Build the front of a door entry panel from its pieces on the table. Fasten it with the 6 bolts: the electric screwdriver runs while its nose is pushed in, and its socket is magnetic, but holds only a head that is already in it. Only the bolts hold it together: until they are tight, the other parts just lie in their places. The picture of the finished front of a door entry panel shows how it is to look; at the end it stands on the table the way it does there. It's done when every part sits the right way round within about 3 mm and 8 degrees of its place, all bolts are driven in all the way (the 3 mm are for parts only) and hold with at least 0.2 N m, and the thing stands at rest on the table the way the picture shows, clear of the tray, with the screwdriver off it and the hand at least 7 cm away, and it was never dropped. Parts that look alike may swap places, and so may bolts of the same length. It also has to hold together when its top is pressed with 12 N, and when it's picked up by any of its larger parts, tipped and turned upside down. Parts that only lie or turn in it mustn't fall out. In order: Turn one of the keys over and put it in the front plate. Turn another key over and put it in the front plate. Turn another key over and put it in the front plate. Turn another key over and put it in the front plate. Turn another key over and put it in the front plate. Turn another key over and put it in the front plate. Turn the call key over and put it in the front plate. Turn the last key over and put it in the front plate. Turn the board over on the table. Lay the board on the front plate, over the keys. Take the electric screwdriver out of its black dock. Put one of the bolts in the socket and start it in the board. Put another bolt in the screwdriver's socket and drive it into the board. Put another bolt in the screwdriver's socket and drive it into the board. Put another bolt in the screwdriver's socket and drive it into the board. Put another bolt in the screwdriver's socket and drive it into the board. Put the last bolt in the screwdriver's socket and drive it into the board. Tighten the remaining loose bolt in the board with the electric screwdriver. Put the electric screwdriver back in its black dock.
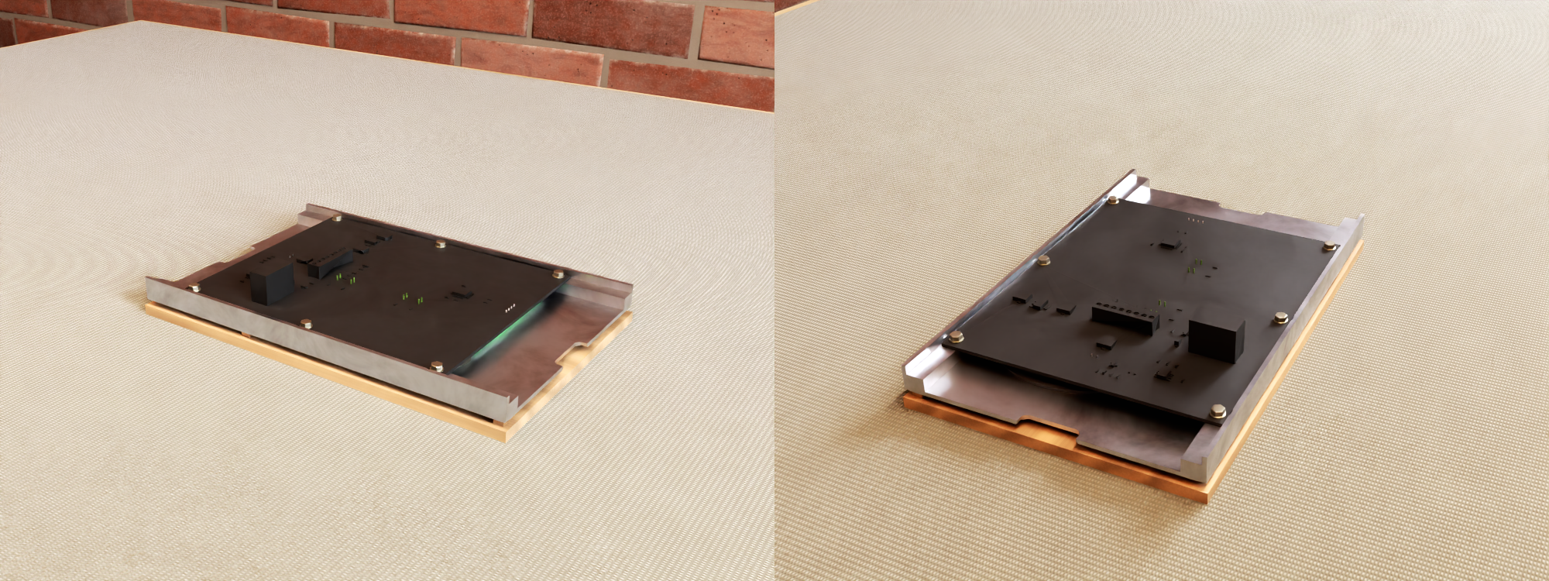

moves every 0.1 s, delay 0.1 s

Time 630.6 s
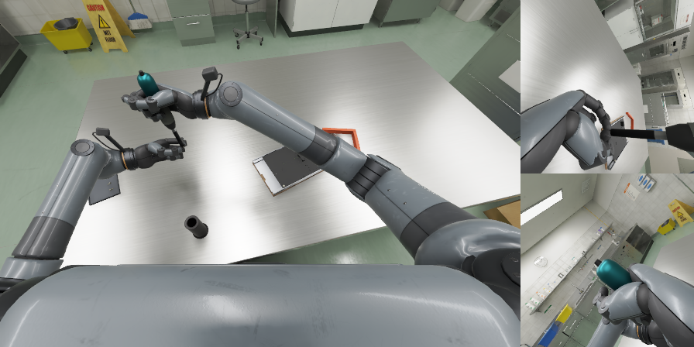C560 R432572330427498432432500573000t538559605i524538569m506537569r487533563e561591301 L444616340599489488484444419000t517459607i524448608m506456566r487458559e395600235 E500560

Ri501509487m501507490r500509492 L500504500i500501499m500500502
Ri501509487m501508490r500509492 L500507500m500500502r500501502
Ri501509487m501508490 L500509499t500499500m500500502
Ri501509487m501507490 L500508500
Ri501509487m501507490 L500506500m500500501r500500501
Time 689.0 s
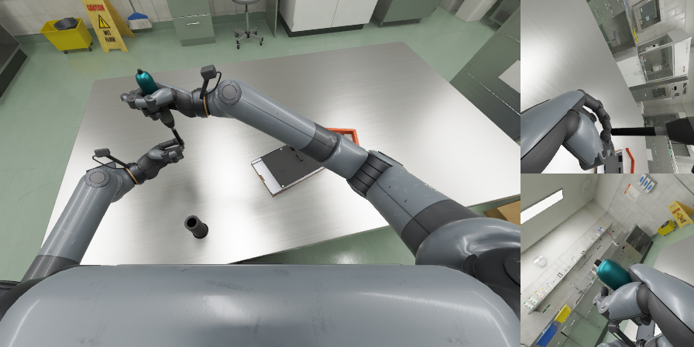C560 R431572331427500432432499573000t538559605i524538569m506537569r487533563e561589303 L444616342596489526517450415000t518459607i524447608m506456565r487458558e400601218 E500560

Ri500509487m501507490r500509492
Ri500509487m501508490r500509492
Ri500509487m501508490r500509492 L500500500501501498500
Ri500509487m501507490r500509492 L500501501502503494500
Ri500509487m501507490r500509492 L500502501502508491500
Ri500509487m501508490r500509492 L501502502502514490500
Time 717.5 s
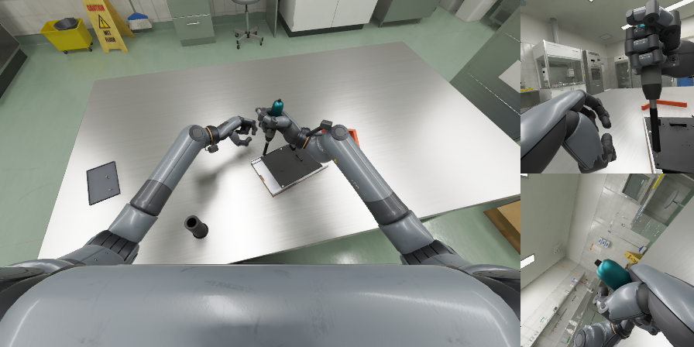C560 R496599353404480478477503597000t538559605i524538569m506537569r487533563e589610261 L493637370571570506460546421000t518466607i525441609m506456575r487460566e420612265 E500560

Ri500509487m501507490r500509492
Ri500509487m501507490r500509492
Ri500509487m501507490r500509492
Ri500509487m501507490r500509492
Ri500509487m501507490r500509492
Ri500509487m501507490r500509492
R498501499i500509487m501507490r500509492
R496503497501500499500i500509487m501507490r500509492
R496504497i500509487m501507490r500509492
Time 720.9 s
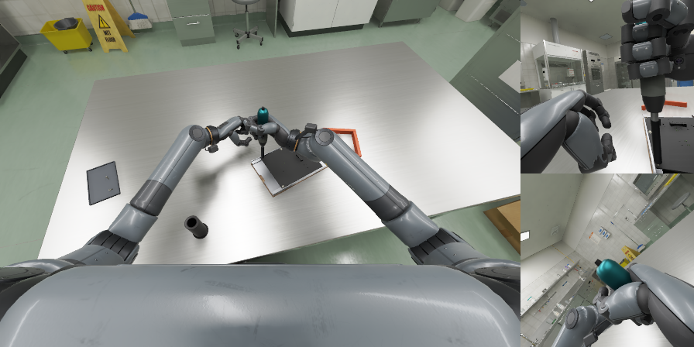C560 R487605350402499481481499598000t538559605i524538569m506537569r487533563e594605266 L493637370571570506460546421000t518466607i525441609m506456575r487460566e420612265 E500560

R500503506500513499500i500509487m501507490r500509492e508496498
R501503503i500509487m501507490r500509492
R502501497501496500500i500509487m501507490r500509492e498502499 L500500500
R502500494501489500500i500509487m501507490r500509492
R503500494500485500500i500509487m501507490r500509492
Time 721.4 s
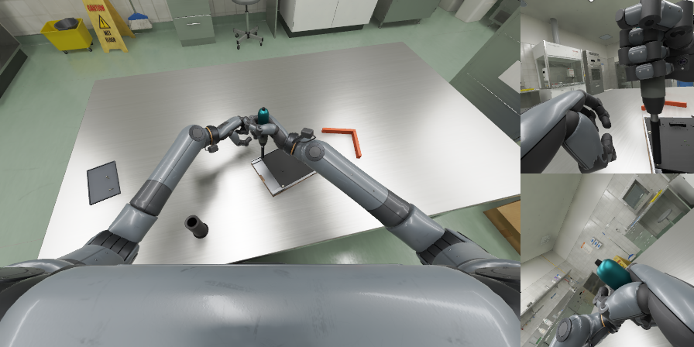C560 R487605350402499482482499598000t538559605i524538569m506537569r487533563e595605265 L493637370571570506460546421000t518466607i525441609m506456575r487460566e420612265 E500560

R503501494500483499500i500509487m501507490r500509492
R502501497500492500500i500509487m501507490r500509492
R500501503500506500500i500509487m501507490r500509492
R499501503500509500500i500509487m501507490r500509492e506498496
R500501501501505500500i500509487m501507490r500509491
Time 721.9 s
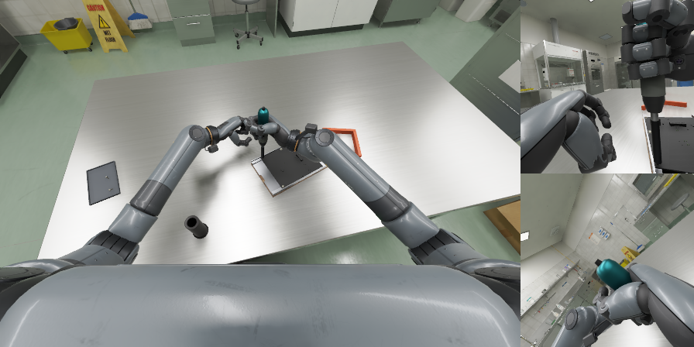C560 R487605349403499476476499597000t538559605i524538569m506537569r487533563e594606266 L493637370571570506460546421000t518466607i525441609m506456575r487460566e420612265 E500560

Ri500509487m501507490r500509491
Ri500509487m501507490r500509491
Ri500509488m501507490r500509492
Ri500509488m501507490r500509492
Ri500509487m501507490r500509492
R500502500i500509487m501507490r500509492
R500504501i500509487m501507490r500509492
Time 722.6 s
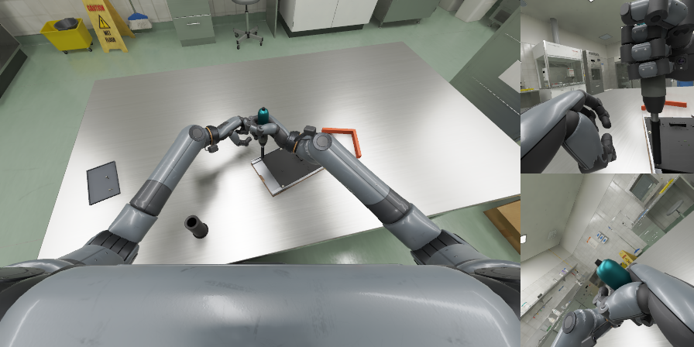C560 R487605349402499478478498598000t538559605i524538569m506537569r487533563e594606265 L493637370571570506460546421000t518466607i525441609m506456575r487460566e420612265 E500560

R500505501i500509487m501507490r500509492
R501504500499500501500i500509487m501507490r500509492
Ri500509487m501507490r500509492
R500503500i500509487m501507490r500509492
Ri500509488m501507490r500509492
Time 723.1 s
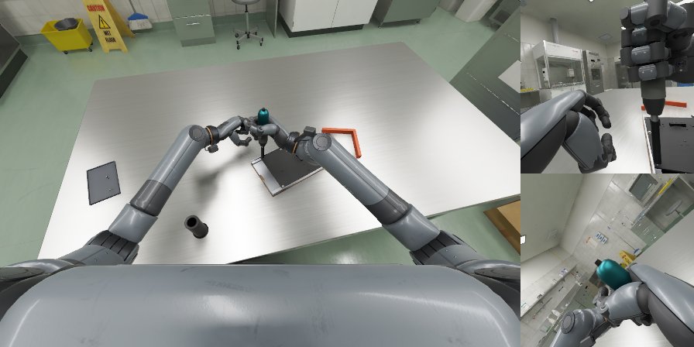C560 R487605350402499478478499598000t538559605i524538569m506537569r487533563e593606265 L493637370571570506460546421000t518466607i525441609m506456575r487460566e420612265 E500560

Ri500509488m501507490r500509492
R500503500i500509487m501507490r500509492
Ri500509487m501507490r500509492
Ri500509487m501507490r500509492
R500503501500499501500i500509487m501507490r500509492
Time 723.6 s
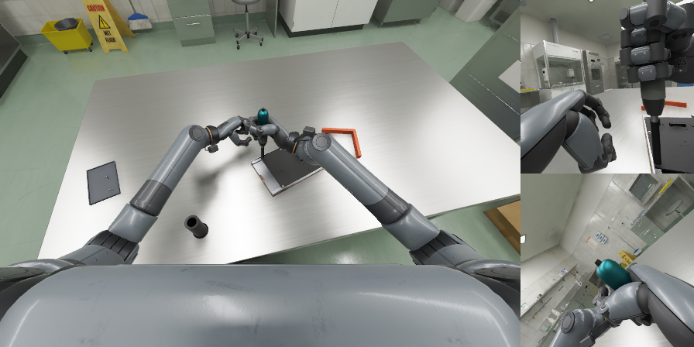C560 R487606350402499478478499598000t538559605i524538569m506537569r487533563e593606265 L493637370571570506460546421000t518466607i525441609m506456575r487460566e420612265 E500560

Ri500509487m501507490r500509492
Ri500509487m501507490r500509492
R500503500i500509487m501507490r500509492
Ri500509487m501507490r500509492
R500504500i500509487m501507490r500509492
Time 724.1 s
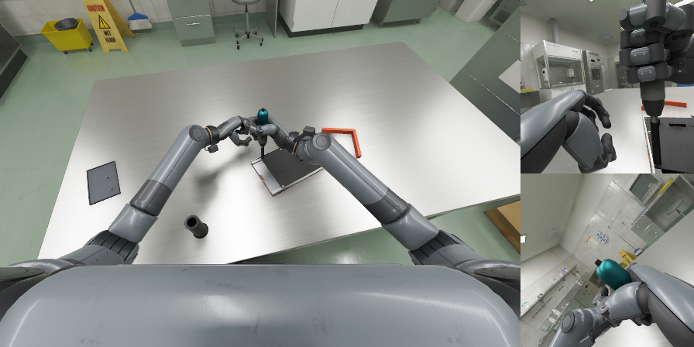C560 R487606350402499478478499598000t538559605i524538569m506537569r487533563e593606265 L493637370571570506460546421000t518466607i525441609m506456575r487460566e420612265 E500560

Ri500509487m501507490r500509492
Ri500509487m501507490r500509492
Ri500509487m501507490r500509492
Ri500509487m501507490r500509492
R500504501i500509487m501507490r500509492
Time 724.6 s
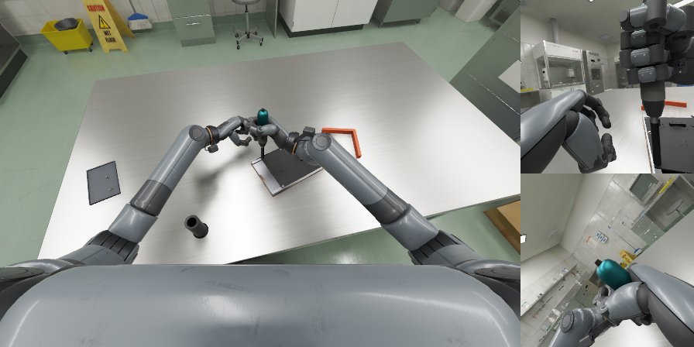C560 R487606350403499478478499597000t538559605i524538569m506537569r487533563e593606265 L493637370571570506460546421000t518466607i525441609m506456575r487460566e420612265 E500560

Ri500509487m501507490r500509492
Ri500509487m501507490r500509492
R500503500i500509487m501507490r500509492
R500504500i500509487m501507490r500509492
Ri500509487m501507490r500509492
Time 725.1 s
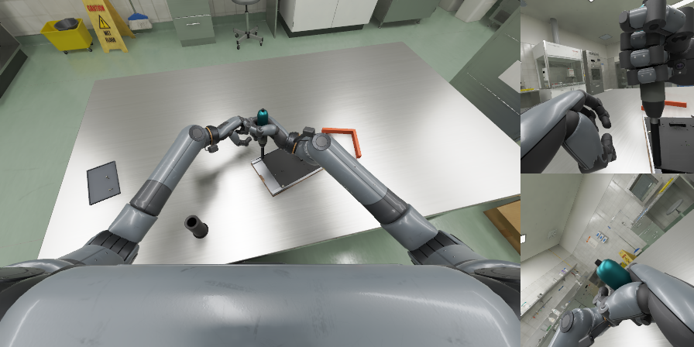C560 R487606350402499478478499598000t538559605i524538569m506537569r487533563e593607265 L493637370571570506460546421000t518466607i525441609m506456575r487460566e420612265 E500560

Ri500509487m501507490r500509492
Ri500509487m501507490r500509492
Ri500509487m501507490r500509492
Ri500509487m501507490r500509492
Ri500509488m501508491r500509492
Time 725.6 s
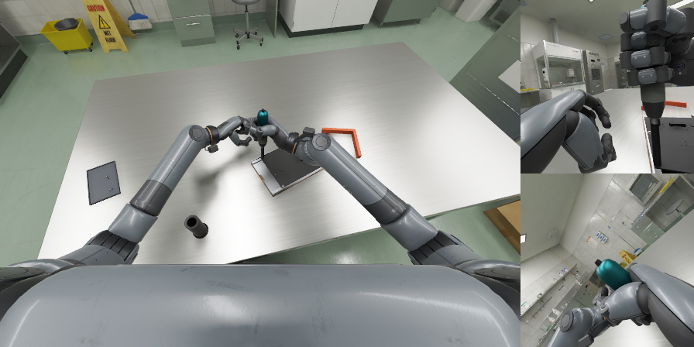C560 R487606350403499477477499597000t538559605i524537569m506536568r487533562e593607265 L493637370571570506460546421000t518466607i525441609m506456575r487460566e420612265 E500560

Ri500509488m501508491r500510492
R501503500i500509488m501508491r500509492
Ri500509488m501508490r500509492
Ri500509488m501508490r500509492
Ri500509488m501507490r500509492
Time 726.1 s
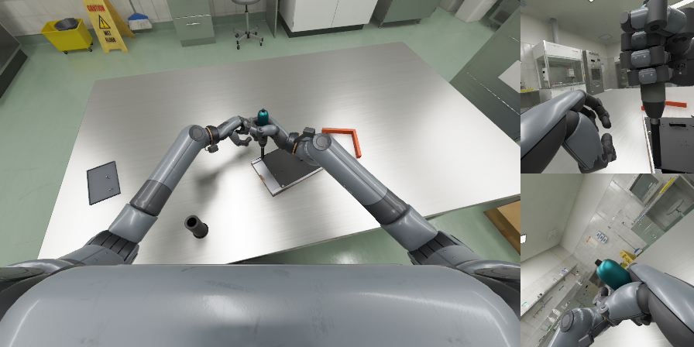C560 R487606350403499478478498597000t538559605i524538569m506537569r487533563e593607265 L493637370571570506460546421000t518466607i525441609m506456575r487460566e420612265 E500560

Ri500509488m501507490r500509492
Ri500509488m501507490r500509492
Ri500509488m501507490r500509492
Ri500509488m501508490r500509492
Ri500509488m501508490r500509492
Ri500509487m501507490r500509492
Ri500509487m501507490r500509492
Ri500509487m501507490r500509492
Ri500509488m501508490r500509492
Ri500509488m501508490r500509492
Ri500509487m501507490r500509492
Ri500509487m501507490r500509492
Ri500509487m501507490r500509492
Ri500509487m501508490r500509492
Ri500509487m501508490r500509492
Ri500509487m501507490r500509492
Ri500509487m501507490r500510493
Ri500509487m501507490r500510493
Ri500509487m501508490r500509492
Ri500509487m501507490r500509492
Ri500509487m501507490r500509492
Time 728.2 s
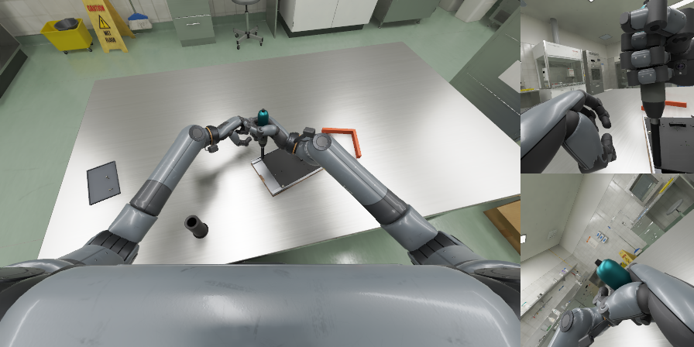C560 R487606350403499478478499597000t538559605i524538569m506537569r487533563e593607265 L493637370571570506460546421000t518466607i525441609m506456575r487460566e420612265 E500560

Ri500509487m501507490r500509492
Ri500509487m501507490r500509492
Ri500509487m501507490r500509492
Ri500509487m501507490r500509492
Ri500509487m501507490r500509492
Ri500509487m501507490r500509492
Ri500509487m501507490r500509492
Ri500509487m501507490r500509492
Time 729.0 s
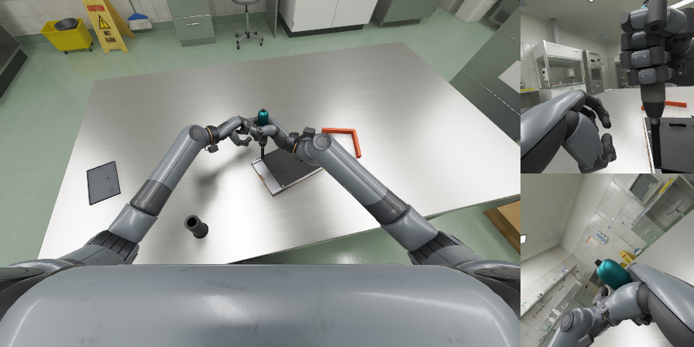C560 R487606350403499478478499597000t538559605i524538569m506537569r487533563e593607265 L493637370571570506460546421000t518466607i525441609m506456575r487460566e420612265 E500560

Ri500509487m501507490r500509492
Ri500509487m501507490r500509492
Ri500509487m501507490r500509492
Ri500509487m501507490r500509492
Ri500509487m501507490r500509492
Ri500509487m501507490r500509492
Ri500509487m501508490r500509492
Ri500509487m501508490r500509492
Ri500509487m501507490r500509492
Ri500509487m501507490r500509492
Ri500509487m501507490r500509492
Ri500509487m501507490r500509492
Ri500509487m501507490r500509492
Ri500509487m501507490r500509492
Ri500509487m501507490r500509492 L499500500500500501500
R500502500i500509487m501508490r500509492 L494499499502501503500
R500501500500500500500i500509487m501508490r500509492 L487497498504503506500
R501501497502500501500i500509487m501507490r500509492 L484498496508506512500
R504501493504499503500i500509487m501507490r500509492 L484500494512509519500
R508501488508499505500i500509487m501507490r500509492 L485502493514511523500
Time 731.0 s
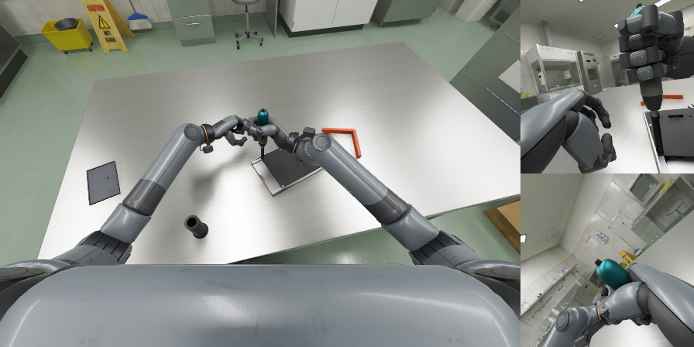C560 R487606349402499478478497597000t538559605i524538569m506536569r487533563e592608262 L487636368561579508449547428000t518466607i525441609m506456575r487460566e414609265 E500560

R511502482512500507500i500509488m501508491r500509492 L484503493514512524500
R512503479514500508500i500509488m501508491r500509492 L481503492512512524500
R512504479514500508500i500509488m501508491r500509492 L478503491511512525500
R511504483512500508500i500509488m501507490r500509492 L475504490510512526500
R510503487510500506500i500509488m501507490r500509491 L472505488509512526500
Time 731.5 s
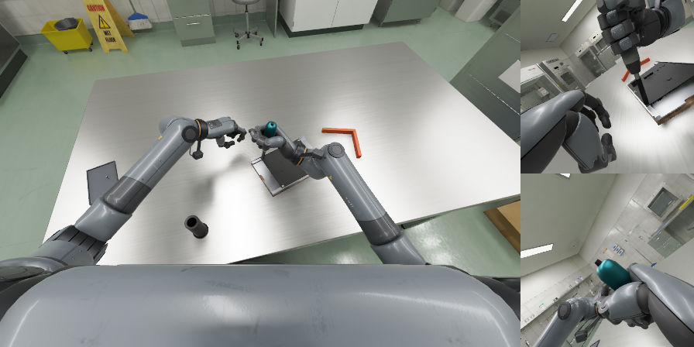C560 R493606339403492476479472594000t538559605i524538569m506537569r487533563e581616246 L475638364523595520417530453000t518466607i525441609m506456575r487460566e403602266 E500560

R507501491506500504500i500509487m501507490r500509491 L466505487507512526500
R504499495504500503500i500509487m501507490r500509491 L460505485505512527500
R502494498i500509488m501507490r500509491 L455504483502512525500
R501488500i500509488m501507490r500509492 L452504481499511522500
R498481504498500497500i500509487m501507490r500509492e514495508 L451503480496510518500
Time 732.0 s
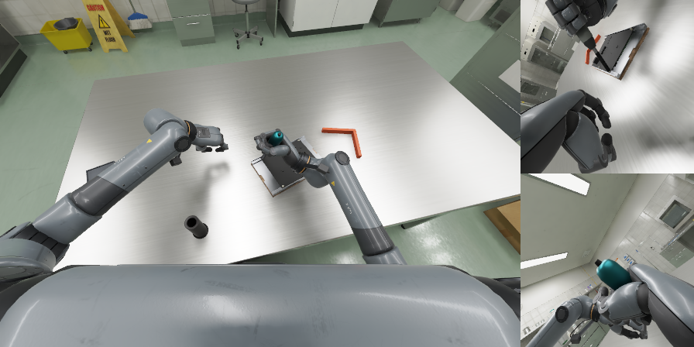C560 R495605336404488476481463591000t538559605i524538569m506537569r487533563e578617243 L452641356482594529404490475000t518466607i525441609m506456575r487460566e390590262 E500560

R495477508494500496500i500509487m501507490r500509492 L451501479494510514500
R495479506495499497500i500509487m501507490r500509492 L449500480491509511500
R498486502498499498500i500509487m501507490r500509492 L448501481489509508500
R499491501499499498500i500509488m501507490r500509492 L448500482488509504500
R499492502498498498500i500509488m501508490r500509492e512493510 L449499482486508501500
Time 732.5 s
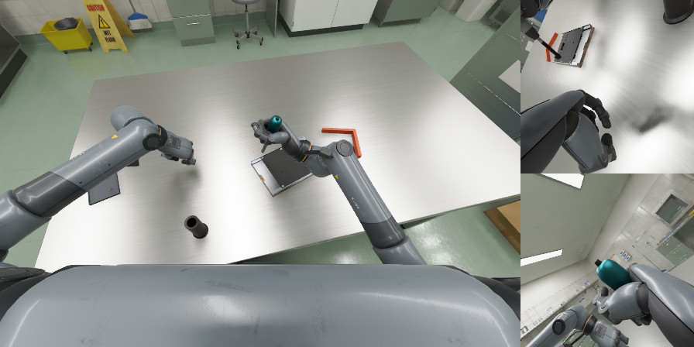C560 R493596338404491475479470593000t538559605i524538569m506536569r487533563e585614249 L424641345467592521406466497000t518466607i525441609m506456575r487460566e380576257 E500560

R499490503497497497500i500509487m501508490r500509492 L448498483484509498500
R499489503497497497500i500509487m501507490r500509492 L447497484484509495500
R498489503497497497500i500509487m501507490r500509492 L447497484483509492500
R497488503497496496500i500509487m501507490r500509492 L447497483482510489500
R497486503496495496500i500509487m501508490r500509492 L452497486483509488500
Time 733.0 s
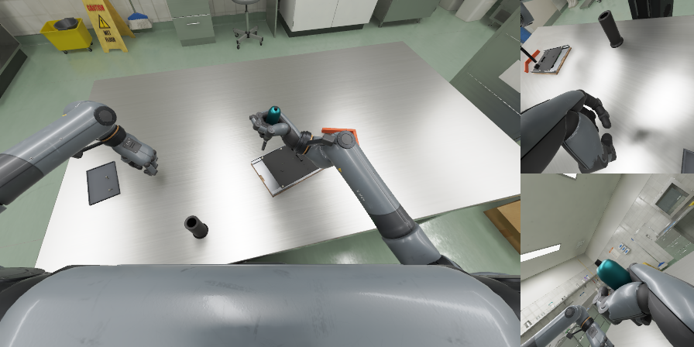C560 R492590340405494469471478593000t538559605i524538569m506537569r487533563e592610257 L393640334478598497405480525000t518466607i525441609m506456575r487460566e378569259 E500560

R498486504496496496500i500509487m501508490r500509492 L459498488485508488500
R498487504497496496500i500509487m501507490r500509492 L468500489488506490500
R498487504497496497500i500509487m501507490r500509492 L475502490492504493500
R498487504497497497500i500509488m501508490r500509492 L482504492496502496500
R498489504498497497500i500509488m501508490r500509492 L487506494
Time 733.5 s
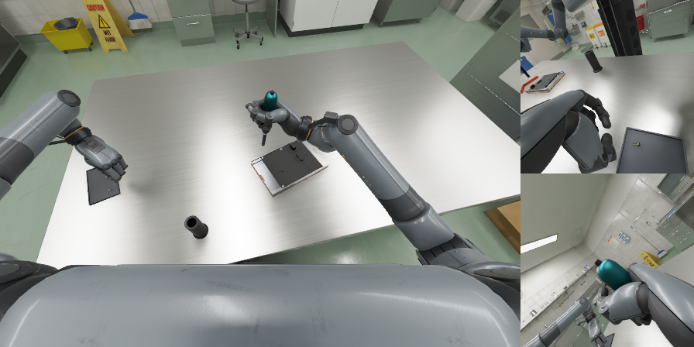C560 R491584341407496463464486592000t538559605i524538569m506537569r487533563e597603266 L378640328493598481407500536000t518466607i525441609m506456575r487460566e382572268 E500560

R498490503498497497500i500509487m501508490r500509492 L493504496
R498490503498497498500i500509487m501507490r500509492 L498502499
R498490503498498498500i500509487m501507490r500509492
R499491503498498498500i500509487m501508490r500509492
R499492502499498498500i500509487m501508490r500509492
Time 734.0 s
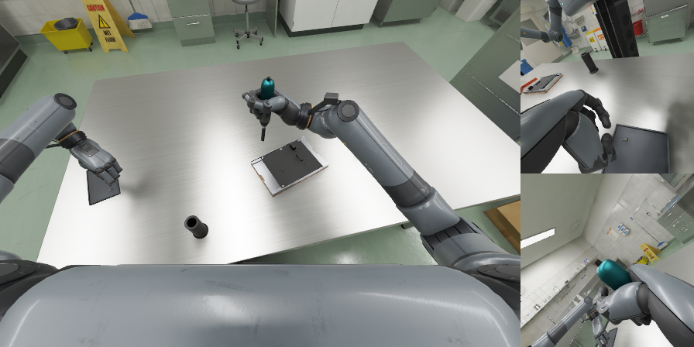C560 R490579343409498458459491591000t538559605i524538569m506537569r487533563e598599272 L375642327493598481407501536000t518466607i525441609m506456575r487460566e382572268 E500560

R498493501499499498500i500509487m501508490r500509492
R498493501499499498500i500509487m501507490r500509492
R499493502499498498500i500509487m501507490r500509492
R499494502i500509487m501508490r500509492
R499494502499499499500i500509487m501508490r500509492
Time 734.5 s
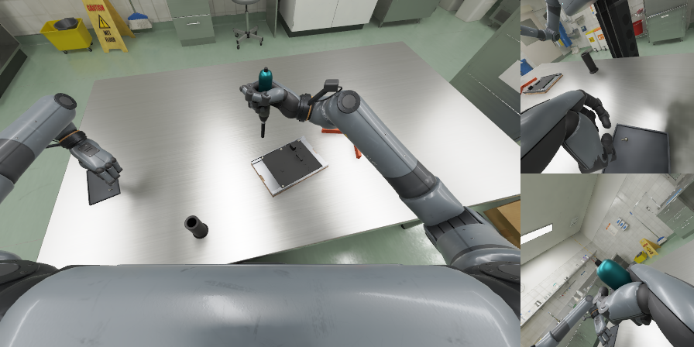C560 R489576344410499455456495589000t538559605i524538569m506537569r487533563e599597276 L375642327493598481407501536000t518466607i525441609m506456575r487460566e382572268 E500560

R499494501499499499500i500509487m501508490r500509492e503493506
R500495501499499498500i500509487m501508490r500509492
R500495501i500509487m501508490r500509492
R499495501500499499500i500509488m501508490r500509492
R499496501499499499500i500509488m501508490r500509492
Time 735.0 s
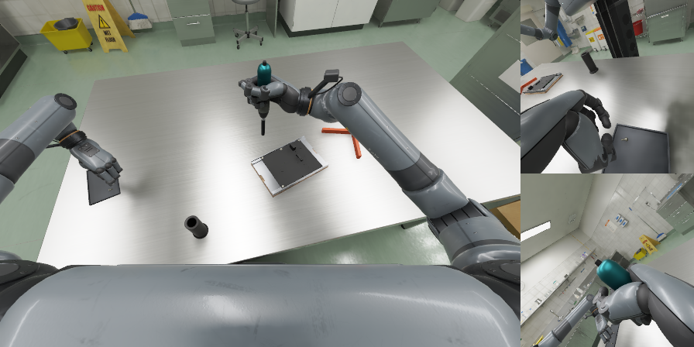C560 R489573345411499454454497589000t538559605i524538569m506537569r487533563e599594278 L375642327493598481407501536000t518466607i525441609m506456575r487460566e382572268 E500560

R500497501i500509487m501507490r500509492
Ri500509487m501507490r500509492
R500498500500500499500i500509487m501508490r500509492
Ri500509487m501508490r500509492
Ri500509487m501508490r500509492
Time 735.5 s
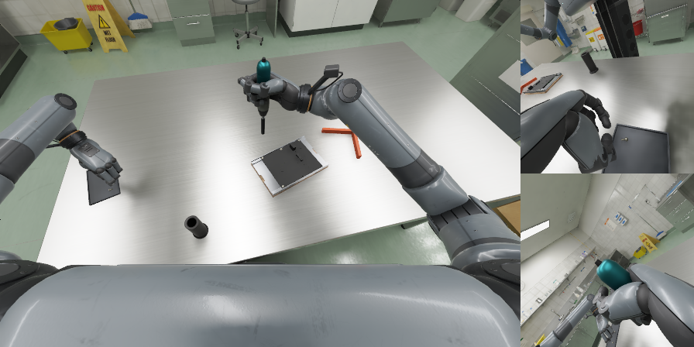C560 R489572346412499453453499588000t538559605i524538569m506537569r487533563e600593279 L375642327493598481407501536000t518466607i525441609m506456575r487460566e382572268 E500560

Ri500509487m501508490r500509492
Ri500509487m501508490r500509492
Ri500509487m501508490r500509492
Ri500509487m501508490r500509492
Ri500509487m501508490r500509492
Ri500509487m501508490r500509492
Ri500509487m501508490r500509492
Ri500509487m501508490r500509492
Ri500509487m501508490r500509493
Ri500509487m501508490r500509493
Ri500509487m501507490r500509492
Ri500509487m501507490r500509492
Ri500509487m501507490r500509492
Ri500509487m501508490r500509492
Ri500509487m501508490r500509492
Ri500509487m501507490r500509492
Ri500509487m501507490r500509492
Ri500509487m501507490r500509492
Ri500509487m501508490r500509492
Ri500509487m501508490r500509492
Ri500509487m501507490r500509492
Ri500509487m501507490r500509492
Ri500509487m501507490r500509492
Ri500509487m501508490r500509492
Ri500509487m501508490r500509492
Ri500509487m501507490r500509492
Ri500509487m501507490r500509492
Ri500509487m501507490r500509492
Ri500509487m501508490r500509492
Ri500509487m501508490r500509492
Ri500509487m501507490r500509492
Ri500509487m501507490r500509492
Ri500509487m501507490r500509492
Ri500509487m501508490r500509492
Ri500509487m501508490r500509492
Ri500509487m501507490r500509491
Ri500509487m501507490r500509491
Ri500509487m501508490r500509492
Ri500509487m501508490r500509492
Ri500509487m501508490r500509492
Ri500509487m501507490r500509492
Ri500509487m501507490r500509492
Ri500509487m501508490r500509492
Ri500509487m501508490r500509492
Ri500509487m501508490r500509492
Ri500509487m501507490r500509492
Ri500509487m501507490r500509492
Ri500509487m501508490r500509492
Ri500509487m501508490r500509492
Ri500509487m501508490r500509492
Ri500509487m501507490r500509492
Ri500509487m501507490r500509492 L498504497500497500500
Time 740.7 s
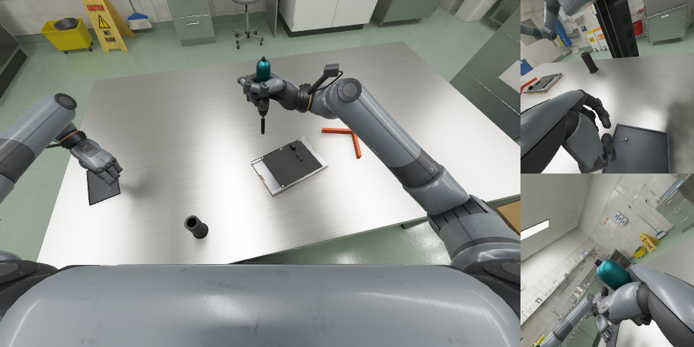C560 R489572346412499453453499588000t538559605i524538569m506537569r487533563e600593279 L375642327493598481407501536000t518466607i525441609m506456575r487460566e382572268 E500560

Ri500509487m501508490r500509492 L497510494499494500500
Ri500509487m501508490r500509492 L496513493499493500500
Ri500509488m501508490r500509492 L497514493499494500500
Ri500509488m501507490r500509492 L498512495500495501500
Ri500509487m501507490r500509492 L499510497500497501500
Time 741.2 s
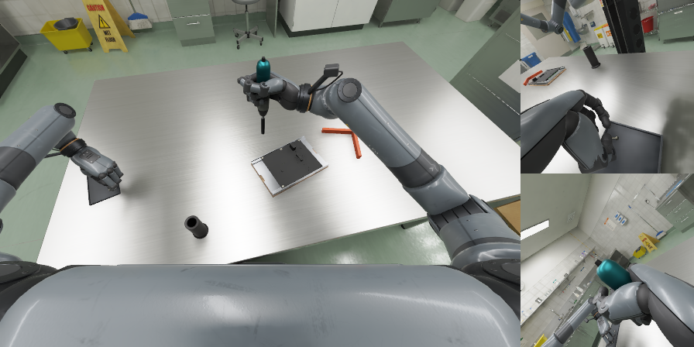C560 R489572346412499453453499588000t538559605i524538569m506537569r487533563e600593279 L374648324495598479403501526000t518466607i525441609m506456575r487460566e382574266 E500560

Ri500509487m501508490r500509492 L499508498
Ri500509487m501508490r500509492 L499506499
Ri500509487m501508490r500509492 L500504500500500500500
Ri500509487m501507490r500509492
Ri500509487m501507490r500509492
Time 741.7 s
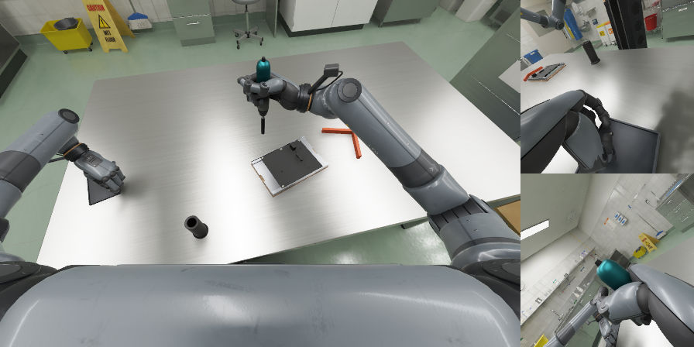C560 R489572346412499453453499588000t538559605i524538569m506537569r487533563e600593279 L373651324495598478403501525000t518466607i525441609m506456575r487460566e383576267 E500560

Ri500509487m501508490r500509492
Ri500509487m501508490r500509492
Ri500509487m501508490r500509492
Ri500509487m501507490r500509492
Ri500509487m501507490r500509492 L500501500
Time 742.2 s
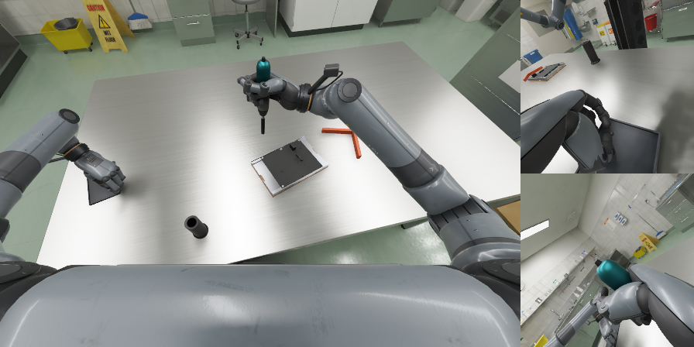C560 R489572346412499453453499588000t538559605i524538569m506537569r487533563e600593279 L373651324495598478403500525000t518466607i525441609m506456575r487460566e383576267 E500560

Ri500509487m501508490r500509492 L500502500
Ri500509487m501508490r500509492 L500502500
Ri500509487m501508490r500509492
Ri500509487m501507490r500509492
Ri500509487m501507490r500509492
Ri500509487m501508490r500509492
Ri500509487m501508490r500509492 Lt499501501
Ri500509487m501508490r500509492 Lt500499500i500501499
Ri500509487m501507490r500509492 Lt500496499i500504498m500500498r500500499
Ri500509487m501507490r500509492 Lm500500497r500500497
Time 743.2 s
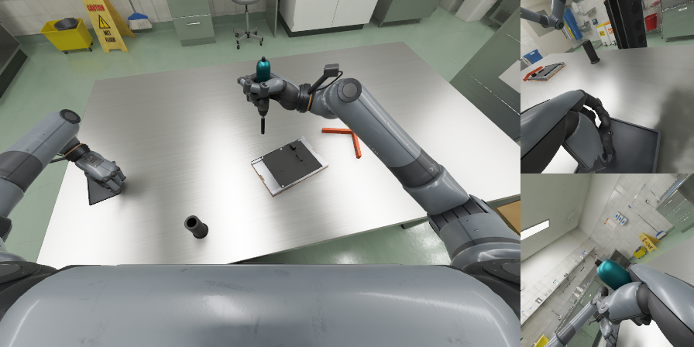C560 R489572346412499453453499588000t538559605i524538569m506537569r487533563e599593279 L373652324495598478403500525000t518465607i525442609m506456575r487460566e383576267 E500560

Ri500509487m501508490r500509492 Li500503499m500500497
Ri500509487m501508490r500509492 Lt500498499i500502499m500500497r500500497
Ri500509487m501508490r500509492 Lm500500497r500500497
Ri500509487m501508490r500509492 Lt500498500i500501500m500500497r500500497
Ri500509487m501507490r500509493 Li500501500m500500497r500500497
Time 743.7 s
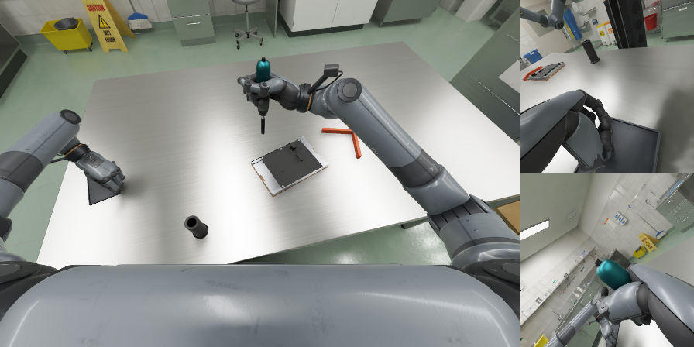C560 R489572346412499453453499588000t538559605i524538569m506537569r487533563e600593279 L373652324495598478403500525000t518461606i525446607m506456570r487460562e383576267 E500560

Ri500509488m501507490r500509493 Li500501500m500500497r500500497
Ri500509487m501508490r500509492 Lt500499500m500500497r500499498
Ri500509487m501508490r500509492 Lt500501501i500499501m500500499r500499500
Ri500509487m501507490r500509492 Lt500499500i500501500m500500501r500499501
Ri500509487m501507490r500509492 L499499499i500502500m500500501
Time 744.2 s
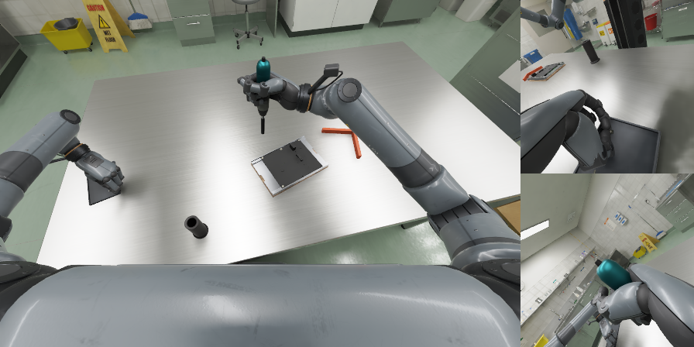C560 R489572346412499453453499588000t538559605i524538569m506537569r487533563e600593279 L373652324495598478403501525000t518460607i525446608m506456566r487459559e383576267 E500560

Ri500509487m501507490r500509492 Lt500498499m500500499r500499499
Ri500509487m501508490r500509492 L500500499500499499500i500502499
Ri500509487m501508490r500509492 L500499500i500502499
Ri500509487m501507490r500509492 L500496500500500500500
Ri500509487m501507490r500509492 L500493499t501498500
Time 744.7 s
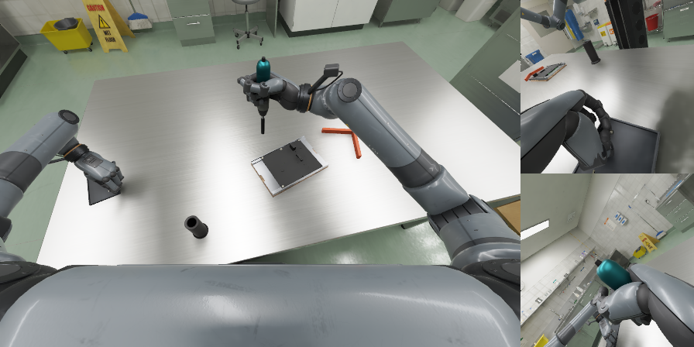C560 R489572346412499453453499588000t538559605i524538569m506537569r487533563e600593279 L373652324496598478403501524000t517460606i524447608m506456566r487458558e383576267 E500560

Ri500509487m501507490r500509492 L500492499
Ri500509487m501507490r500509492 L500494499i500502499
Ri500509487m501508490r500509492 L500498499i500503499
Ri500509487m501508490r500509492
Ri500509487m501507490r500509492 Li500503498
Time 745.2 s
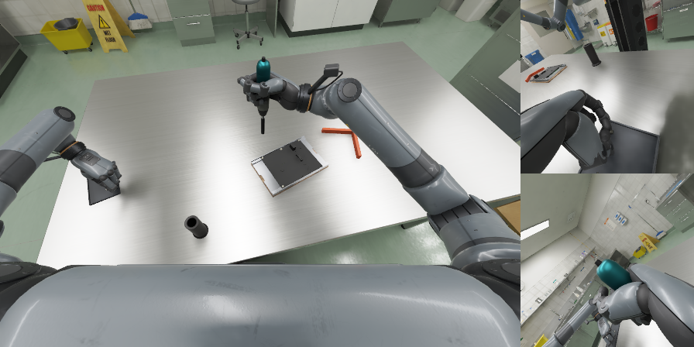C560 R489572346412499453453499588000t538559605i524538569m506537569r487533563e600593279 L373649323496598478403501524000t517459607i524447608m506456566r487458558e382575266 E500560

Ri500509487m501507490r500509492 Lt501497499
Ri500509487m501507490r500509492 Li500503498
Ri500509487m501507490r500509492
Ri500509487m501507490r500509492
Ri500509487m501507490r500509492
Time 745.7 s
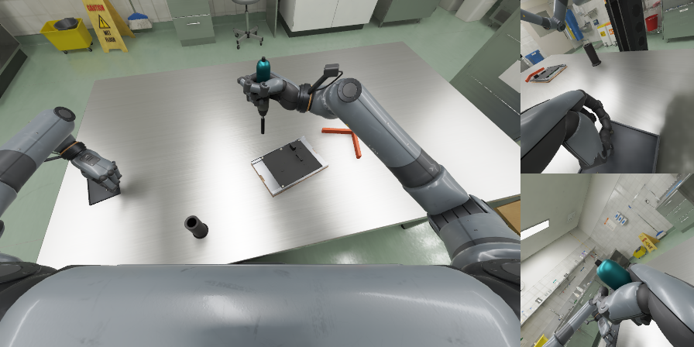C560 R489572346412499453453499588000t538559605i524538569m506537569r487533563e600593279 L373649323496598478403501524000t517459607i524447609m506456566r487458558e382575266 E500560

Ri500509487m501508490r500509492
Ri500509487m501508490r500509492
Ri500509487m501507490r500509492
Ri500509487m501507490r500509492
Ri500509487m501507490r500509492
Ri500509487m501507490r500509492
Ri500509487m501507490r500509492
Ri500509487m501507490r500509491
Ri500509487m501507490r500509491
Ri500509487m501508490r500509492
Ri500509487m501508490r500509492
Ri500509487m501508490r500509492
Ri500509487m501507490r500509492
Ri500509487m501507490r500509492
Ri500509487m501508490r500509492
Ri500509487m501508490r500509492
Ri500509487m501508490r500509492 Li500504498
Ri500509487m501507490r500509492
Ri500509487m501507490r500509492
Ri500509487m501508490r500509492
Ri500509487m501508490r500509492
Ri500509487m501507490r500509492
Ri500509487m501507490r500509492
Ri500509487m501508490r500509492
Ri500509487m501508490r500509492
Ri500509487m501507490r500509492
Ri500509487m501507490r500509492
Ri500509487m501508490r500509492
Ri500509487m501508490r500509492 Lt501498499i500504497
Ri500509487m501507490r500509492
Ri500509487m501507490r500509492
Ri500509487m501508490r500509492
Ri500509487m501508490r500509492
Ri500509487m501507490r500509492
Ri500509487m501507490r500509492
Ri500509487m501508490r500509492
R499499499i500509488m501508490r500509492 L502495500
R497499498500498499500i500509488m501507490r500509492 L505488500
R496499496500497499500i500509487m501507490r500509492 L510484500499499501500
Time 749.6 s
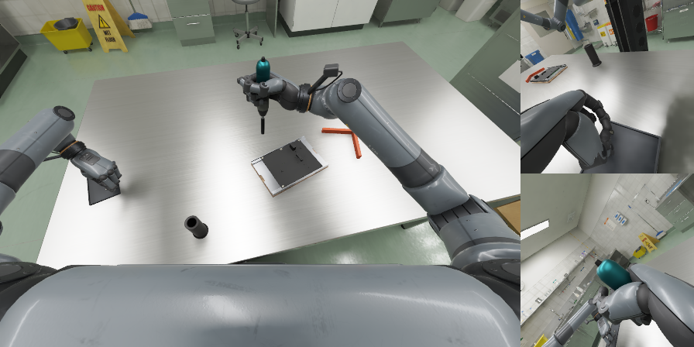C560 R488572345412499452452499588000t538559605i524538569m506537569r487533563e599593280 L374647323495598478403501524000t517459607i524448609m506456566r487458558e381574265 E500560

R496500496501498500500i500509487m501508490r500509492 L515483500497498502500
R496500496501498500500i500509487m501508490r500509492 L520484500494495504500
R495499495i500509487m501507490r500509492 L525485501492492506500
R494499495500498499500i500509487m501507490r500509492 L528486503491491507500
R495499494500498499500i500509487m501508490r500509492 L529487503490490507500
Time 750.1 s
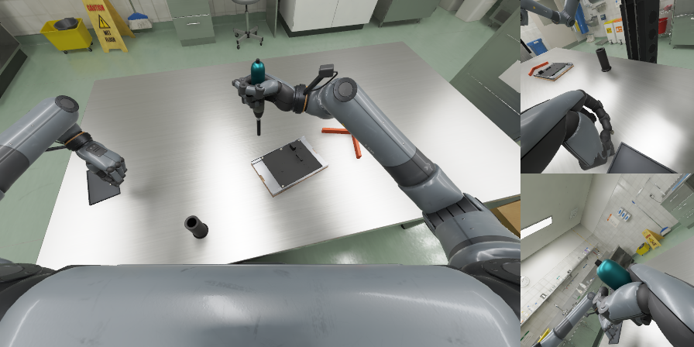C560 R485572343414499449449499586000t538559605i524538569m506537569r487533563e598594281 L385638324490594467401494515000t517459607i524448609m506456566r487458558e380571263 E500560

R494499494501498499500i500509487m501508490r500509492 L531489504489489506500
R493499494501498500500i500509487m501507490r500509492 L532490504489489505500
R493499493500498500500i500509487m501507490r500509492 L532491504489488505500
R493500493500498499500i500509487m501508490r500509492 L533492503489487505500
R492499492501498499500i500509487m501508490r500509492 L534492503489487504500e505501510
